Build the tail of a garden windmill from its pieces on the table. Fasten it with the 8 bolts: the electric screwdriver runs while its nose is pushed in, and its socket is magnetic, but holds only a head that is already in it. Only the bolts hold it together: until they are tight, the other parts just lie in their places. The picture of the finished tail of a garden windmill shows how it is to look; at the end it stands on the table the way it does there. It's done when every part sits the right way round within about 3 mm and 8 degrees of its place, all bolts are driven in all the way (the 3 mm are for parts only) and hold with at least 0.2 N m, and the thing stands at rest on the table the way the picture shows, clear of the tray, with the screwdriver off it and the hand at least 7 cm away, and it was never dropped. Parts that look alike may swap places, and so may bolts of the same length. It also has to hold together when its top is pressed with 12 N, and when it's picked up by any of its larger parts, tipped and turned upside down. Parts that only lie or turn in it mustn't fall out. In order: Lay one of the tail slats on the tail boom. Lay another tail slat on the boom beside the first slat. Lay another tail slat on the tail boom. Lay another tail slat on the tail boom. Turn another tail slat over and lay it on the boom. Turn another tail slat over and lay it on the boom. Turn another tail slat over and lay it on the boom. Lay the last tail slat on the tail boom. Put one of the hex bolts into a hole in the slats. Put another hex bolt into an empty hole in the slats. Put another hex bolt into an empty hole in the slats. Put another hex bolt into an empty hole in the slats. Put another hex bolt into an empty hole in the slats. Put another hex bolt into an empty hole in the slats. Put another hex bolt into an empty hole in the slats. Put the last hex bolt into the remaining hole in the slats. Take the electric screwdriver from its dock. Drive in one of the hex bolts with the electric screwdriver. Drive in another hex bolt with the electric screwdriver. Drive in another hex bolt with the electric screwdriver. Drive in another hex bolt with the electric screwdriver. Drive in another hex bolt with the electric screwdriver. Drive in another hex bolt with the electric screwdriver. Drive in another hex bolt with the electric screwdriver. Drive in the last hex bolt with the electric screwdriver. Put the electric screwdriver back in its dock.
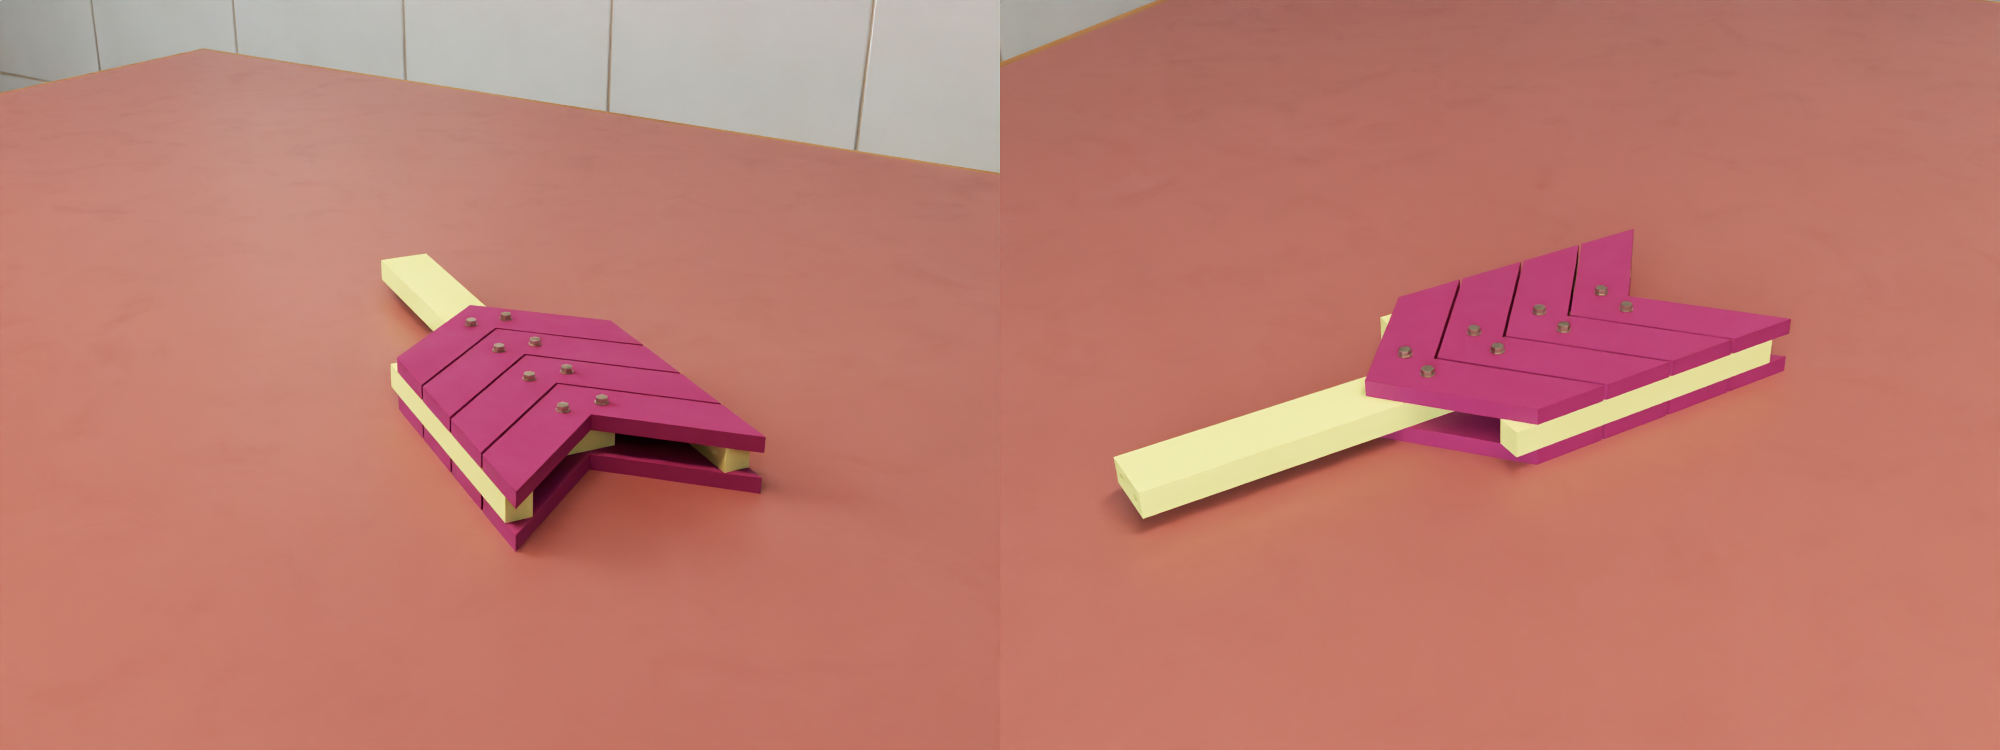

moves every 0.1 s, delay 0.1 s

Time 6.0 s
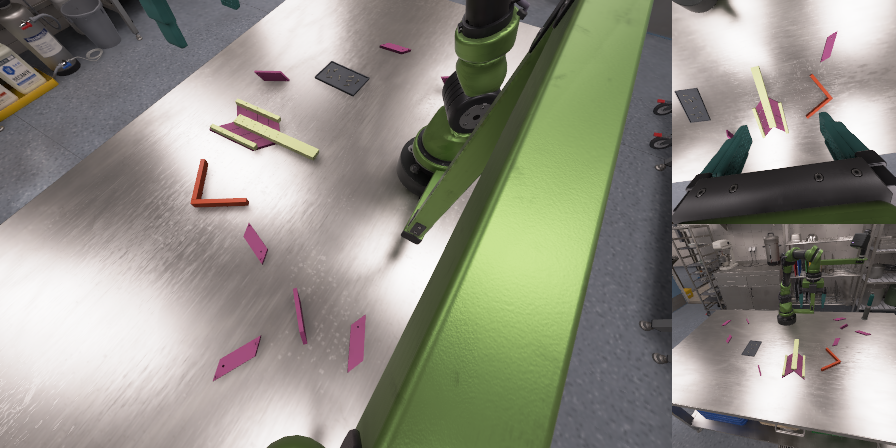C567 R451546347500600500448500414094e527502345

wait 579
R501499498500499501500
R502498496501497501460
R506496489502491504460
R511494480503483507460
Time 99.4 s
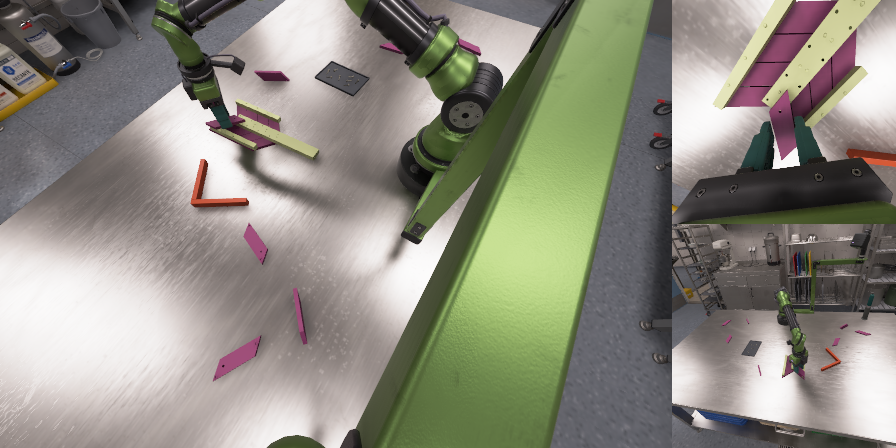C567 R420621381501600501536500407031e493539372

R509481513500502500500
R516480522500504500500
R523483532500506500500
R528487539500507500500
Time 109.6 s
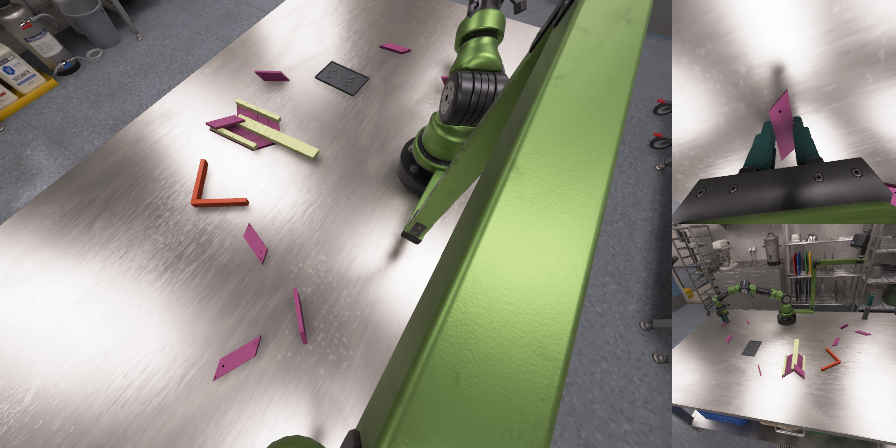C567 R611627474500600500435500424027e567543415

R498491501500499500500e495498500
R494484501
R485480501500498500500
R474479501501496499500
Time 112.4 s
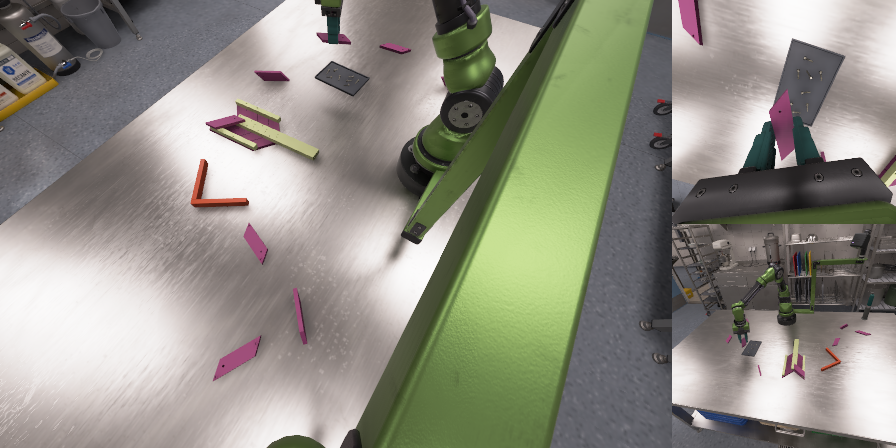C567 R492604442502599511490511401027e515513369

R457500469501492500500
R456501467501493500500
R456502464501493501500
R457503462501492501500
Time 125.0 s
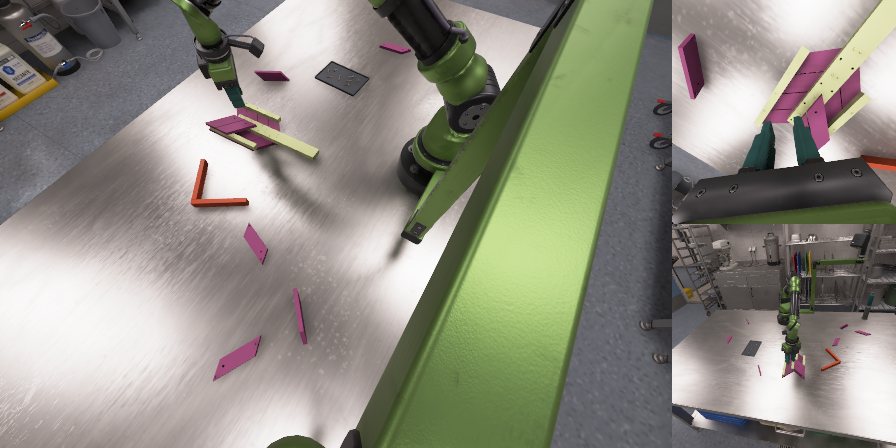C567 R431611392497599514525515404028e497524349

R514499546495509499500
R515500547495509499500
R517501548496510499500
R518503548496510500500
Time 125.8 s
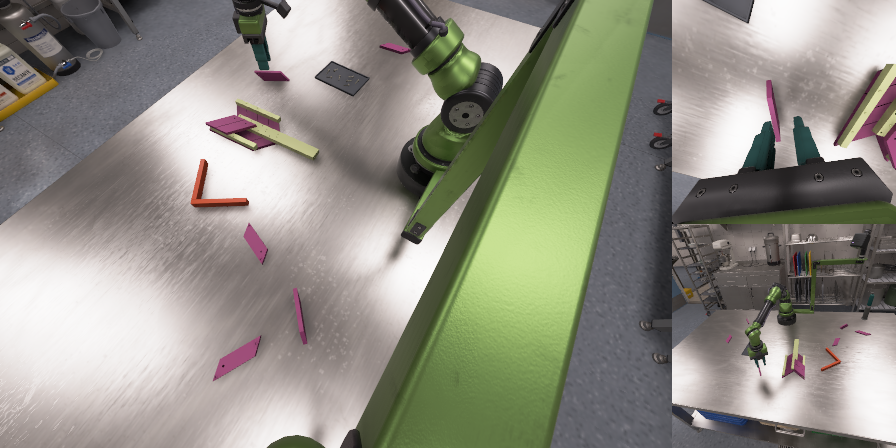C567 R444614430500600501499501400028e497534375

R503511507500502500500
R501508502
R500504500
hold
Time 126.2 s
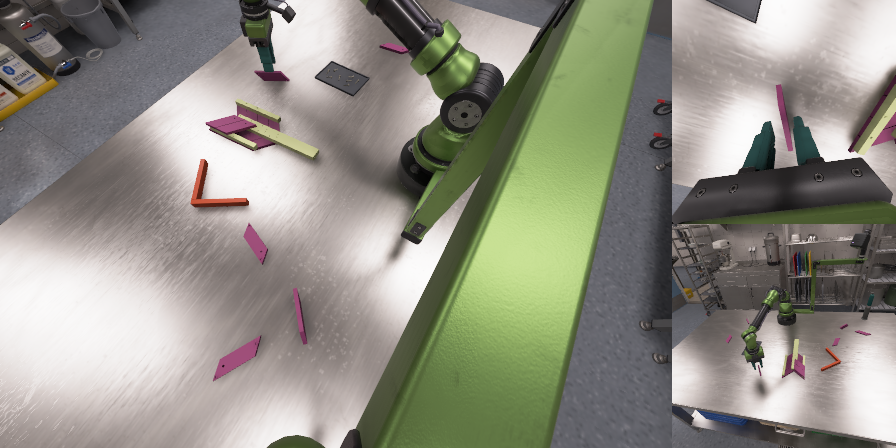C567 R445618433501600501497501400028e497537379

hold
R500500500
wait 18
R500502500
R500505500
R500510499
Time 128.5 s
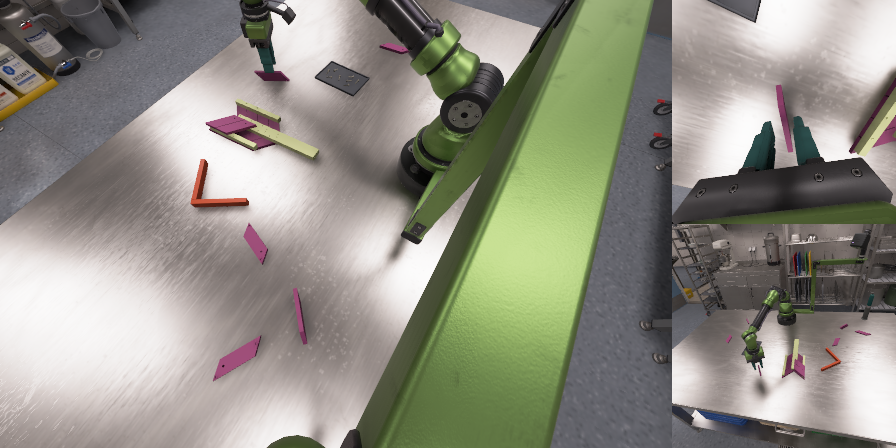C567 R445619433501600501497501400028e497538379

R500511499
R500509500
R500506500500500500492
hold
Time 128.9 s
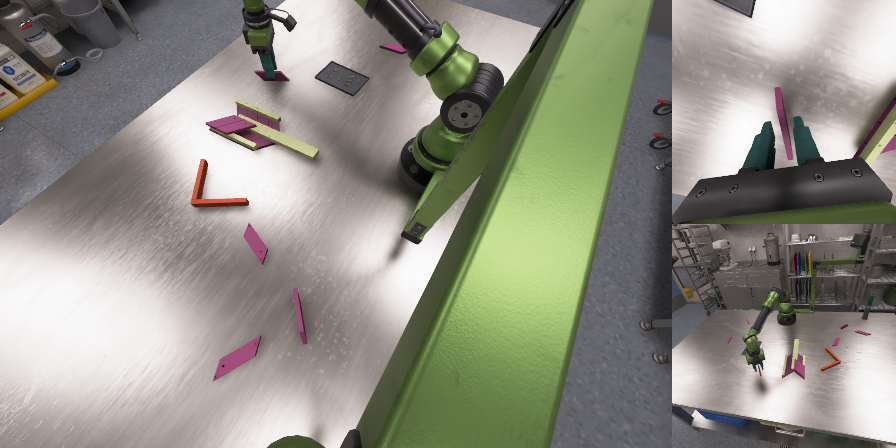C567 R445623433501600501497501400028e496539379

hold
hold
hold
R500500500500500500492
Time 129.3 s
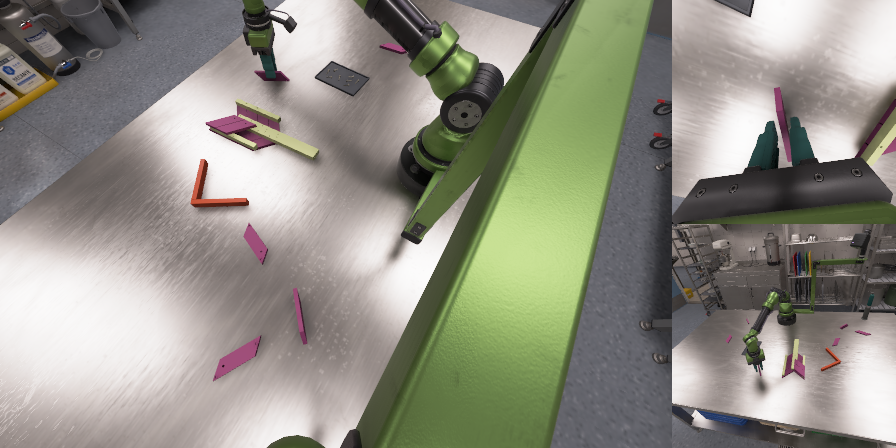C567 R445623432501600501497501400020e496539379

hold
R500500500500500500495
hold
R500500500500500500497
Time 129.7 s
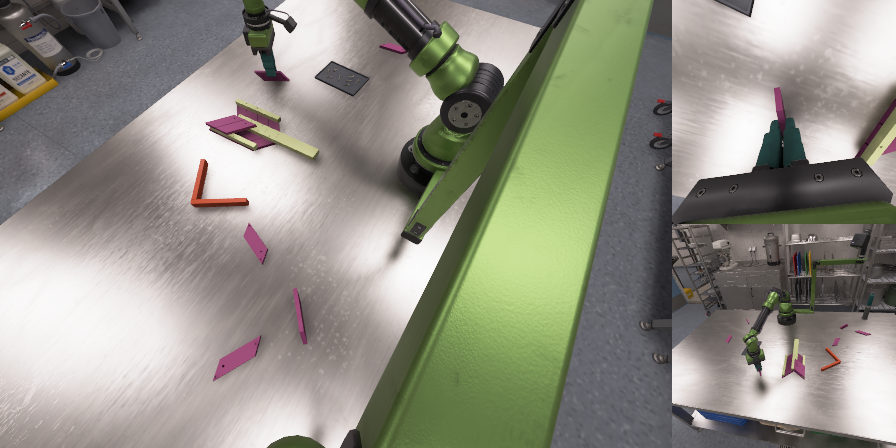C567 R445623432501600501497501400008e496539379

hold
hold
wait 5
Re508497510
hold
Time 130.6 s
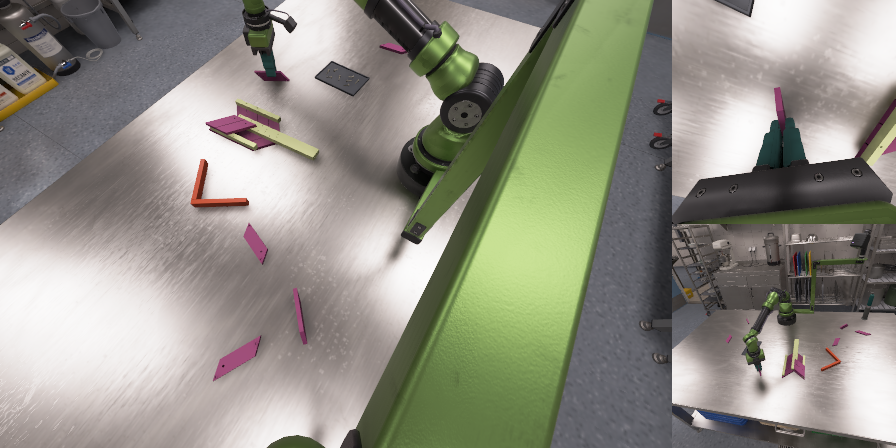C567 R445623432501600501497501400007e496539379

hold
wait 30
R500499500
R499497500
R500493499
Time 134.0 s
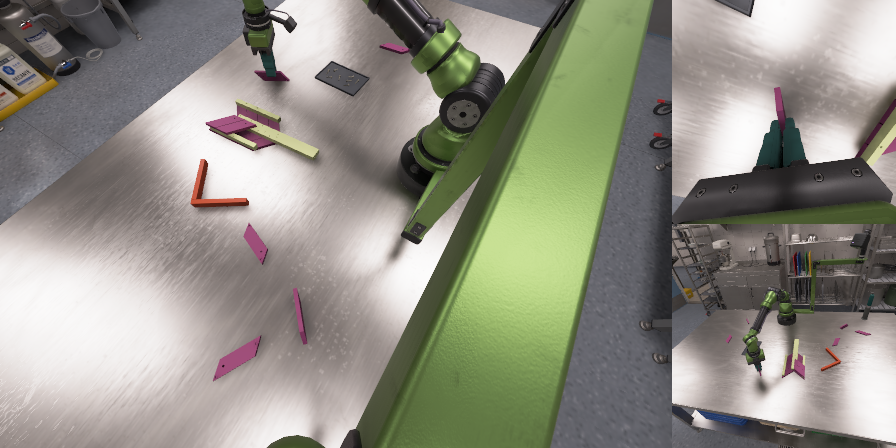C567 R445623433501600501497501400007e498538382

R501487497502500500500
R503482493505500500500
R507479485512500500500
R512480476519500499500
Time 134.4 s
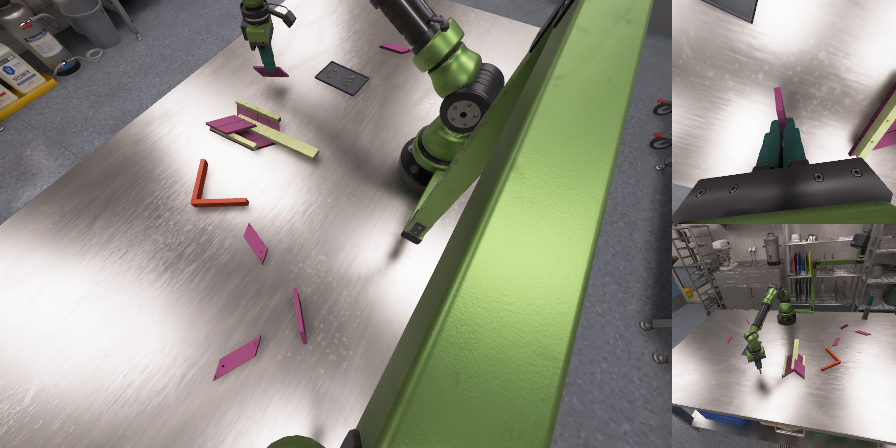C567 R446618431500600504497504400007e499534379

R516486469525500499500
R520493465528500499500
R521500463529500499500
R521507464528500499500e498501427
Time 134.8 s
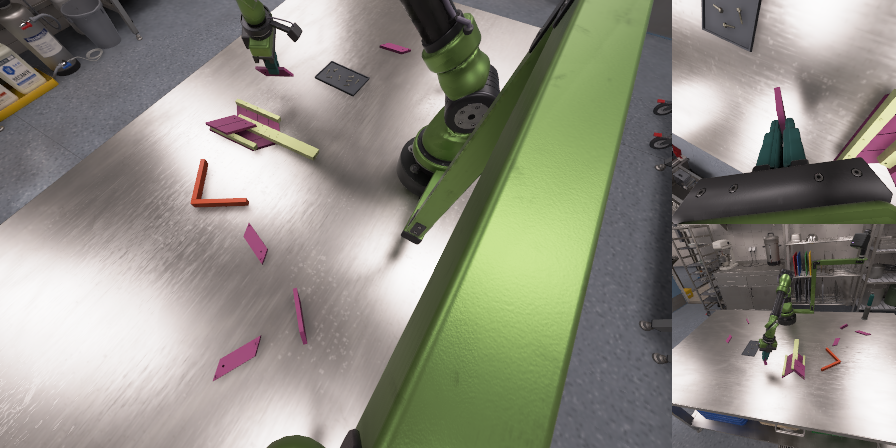C567 R452612419501593537497537407007e503518355

R520513467527500499500
R518517471524500499500e491527433
R513519479518501499500e491528452
R509520486511501500500
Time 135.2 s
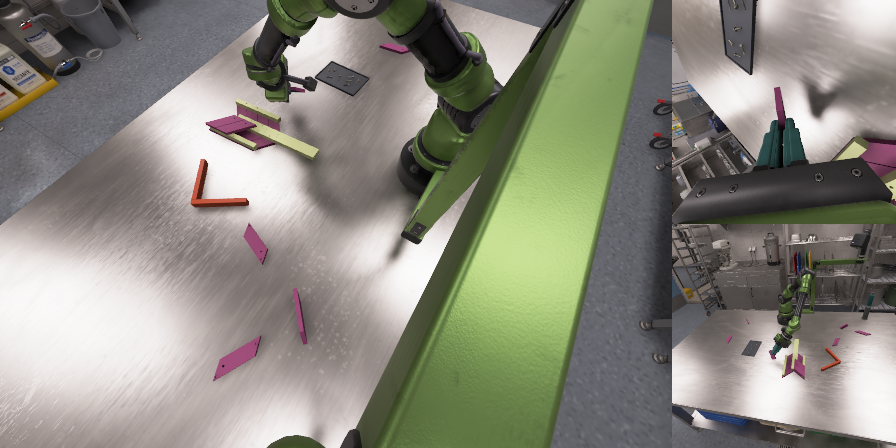C567 R461617405501572570498570428007e501523324

R505516493505501500500e493516487
R502511497
R499506499500500500500e497501505
R499503500500500500508
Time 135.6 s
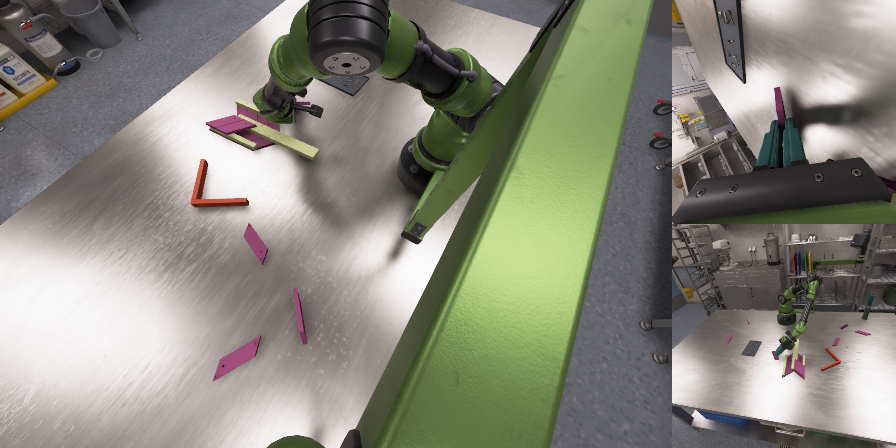C567 R463624401502564577498577436007e498531316

hold
hold
hold
R500500500
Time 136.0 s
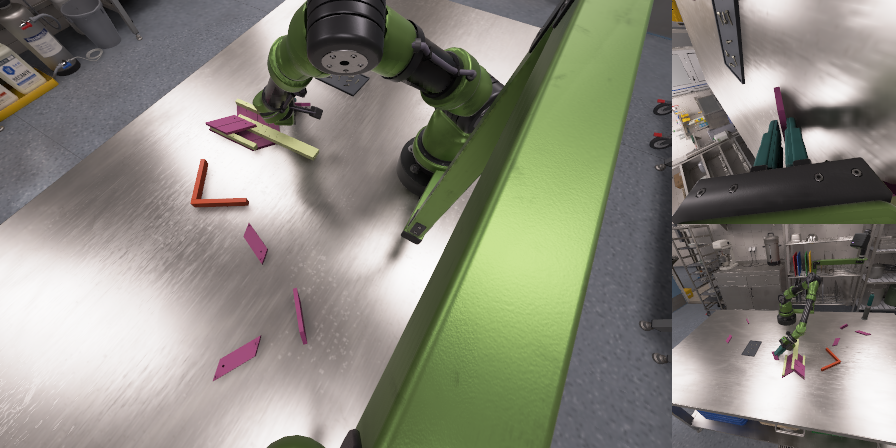C567 R463624401502564577498577436016e498531317

hold
hold
R500500499e501497502
R500500497
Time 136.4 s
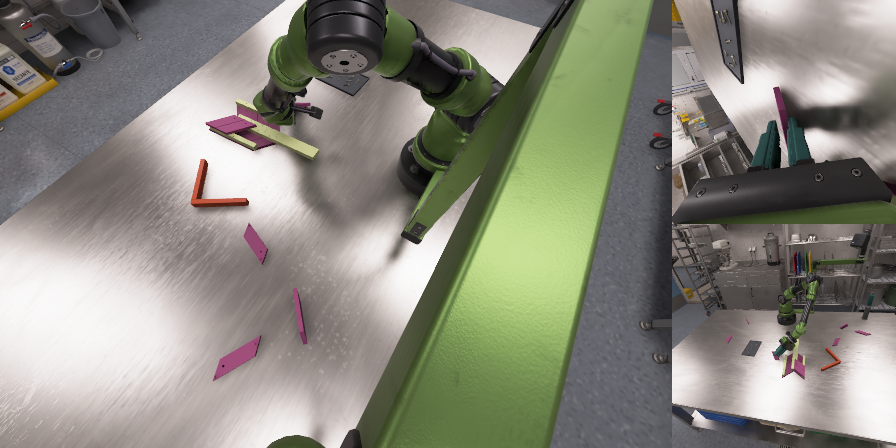C567 R463624401502564577498577436015e498531317

R500500495e502496503
R500500493
R500500493e503496502
R500500492
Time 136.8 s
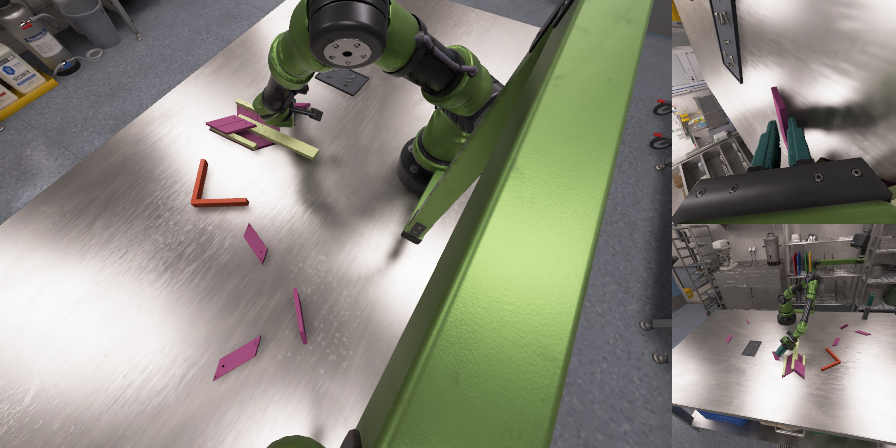C567 R463624399502564577498577436015e499529318

R500500494e502496503
R500500496
hold
hold
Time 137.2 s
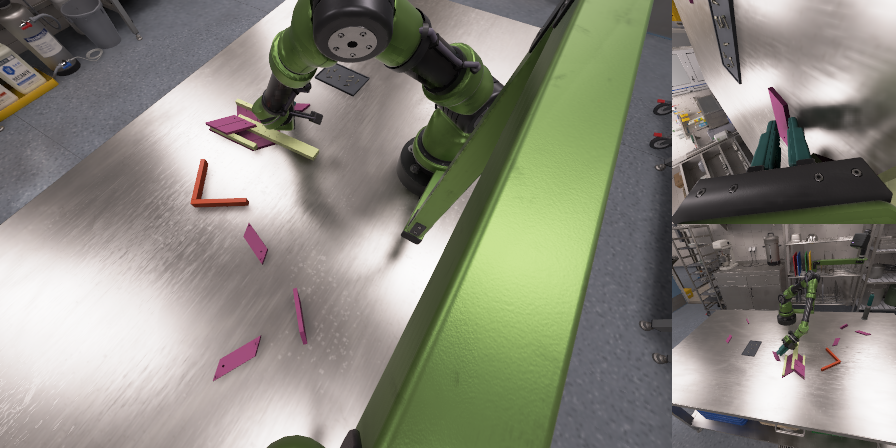C567 R463624397502564577498577436015e499528319

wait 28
R500499500e501497504
R500496499499500500527
R500490500495500500500e509482518
R499485500490500500500
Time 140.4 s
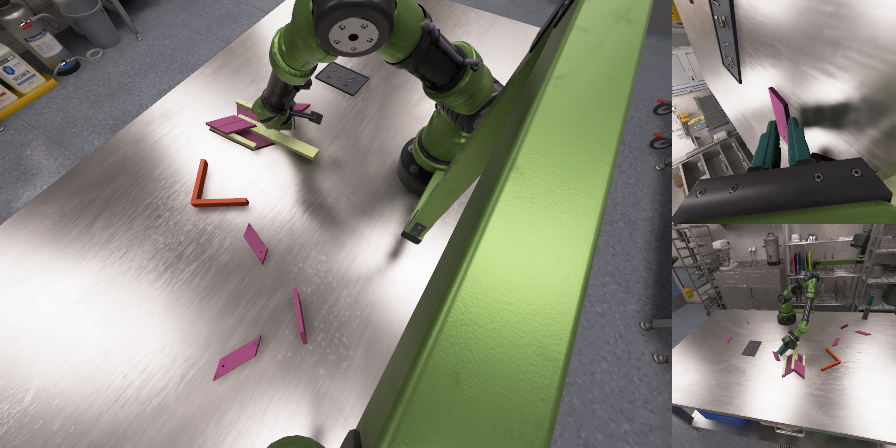C567 R463623396502564577498577436015e500526320

R500483503480500500500
R500484505471500501500
R499492508466500501500e525475565
R499502508464500501500e513492557
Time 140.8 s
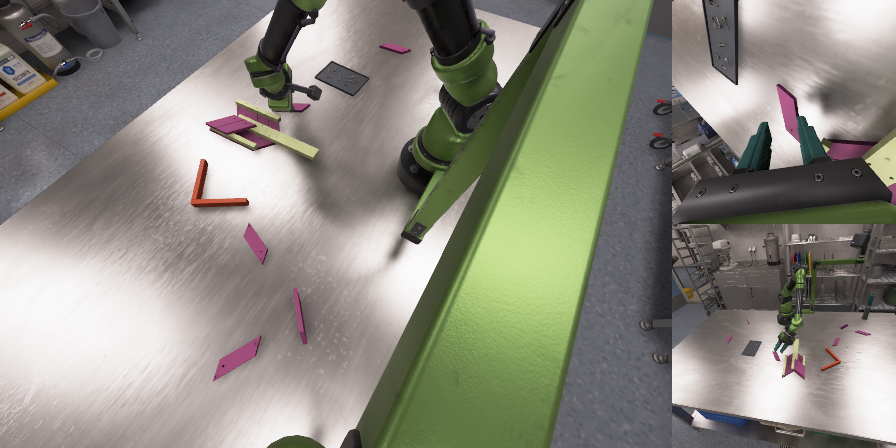C567 R463617397502583556497556417043e509513339

R499511507466499501500e503503550
R498516505470499502500
R498516503479499501500
R499511502488500501500
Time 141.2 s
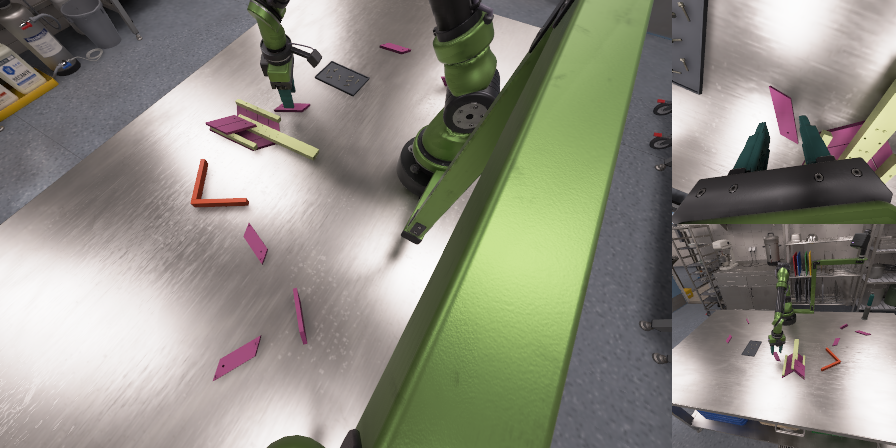C567 R463620400501599511497511401042e512513361

R500506500
R501502500499500500500
hold
hold
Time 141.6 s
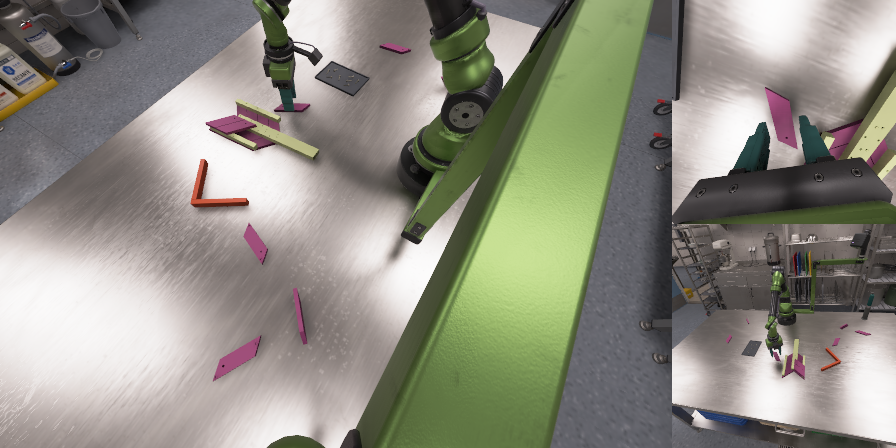C567 R462623401500600500497500400042e511515367

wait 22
R500502500
R500504500
R500506500
R500508501
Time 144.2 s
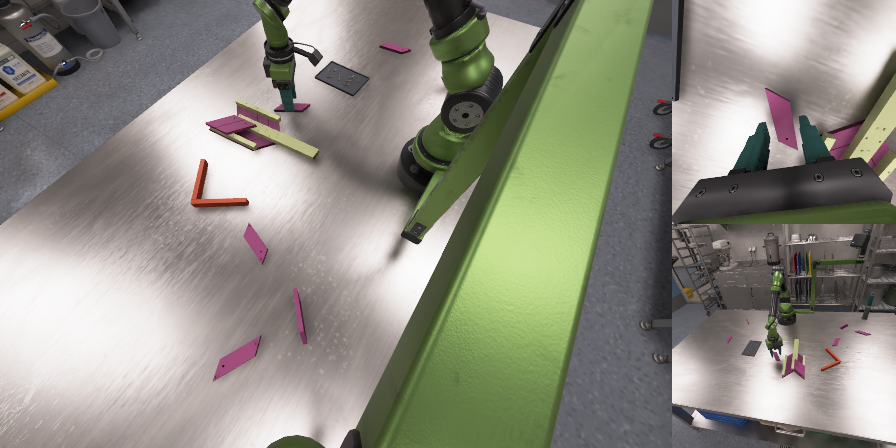C567 R462624401500600500497500400042e511515367

R501508501
R501506500500500500492
hold
R500501500
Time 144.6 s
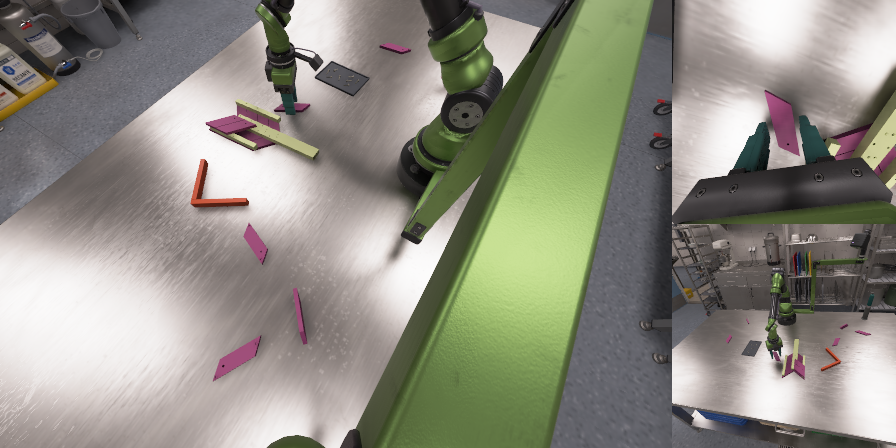C567 R463627401500600500497500400042e509517368

hold
R500500500500500500492
R500500500500500500492
R500500500500500500492
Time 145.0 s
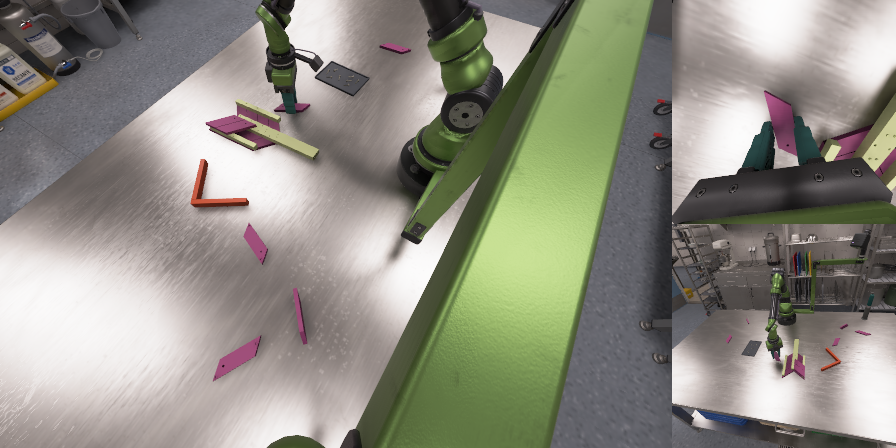C567 R463627401500600500497500400029e509517368

hold
hold
R500500500500500500492
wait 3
Re503500506
hold
